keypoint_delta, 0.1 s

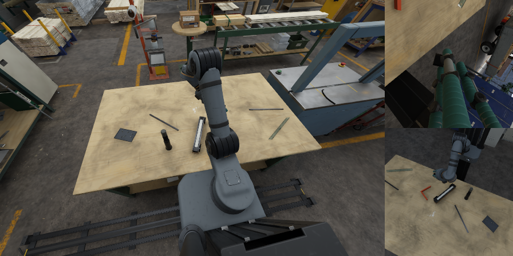R 185 584 523, 69 69 -25, 63 -40 66, 26. Base. Camera 867, 0 83 56, 100 0 0

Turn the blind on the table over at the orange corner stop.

R535532514513490501503494499 B500500500
